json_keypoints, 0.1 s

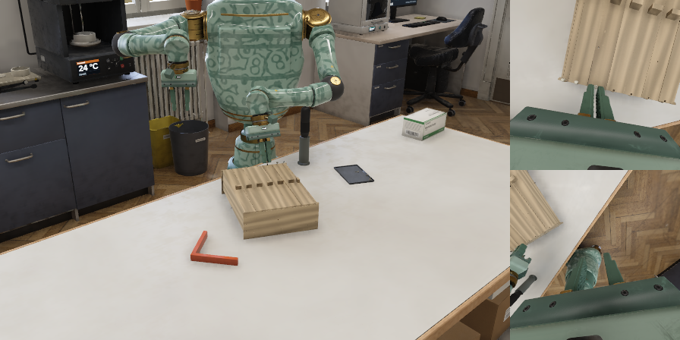R 473 -251 292, 0 0 -100, 0 -100 0, 32. L 492 35 107, 35 13 -93, 26 -97 -4, 6. Base. Camera 2195 -17 834, -91 1 -41, 1 100 0
{"right": {"points": [472.8, -250.9, 412.1, 472.5, -225.0, 292.1, 472.6, -276.9, 292.1]}, "left": {"points": [450.5, 19.6, 218.3, 495.5, 22.6, 106.3, 488.8, 47.9, 107.3]}, "base": [0.0, 0.0, 0.000]}

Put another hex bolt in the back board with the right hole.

{"right": {"points": [472.7, -250.7, 412.2, 472.3, -224.9, 292.2, 472.5, -276.7, 292.2]}, "left": {"points": [450.9, 19.6, 216.8, 495.2, 25.4, 105.0, 490.0, 44.8, 105.7]}, "base": [-0.1, 0.0, 0.000]}
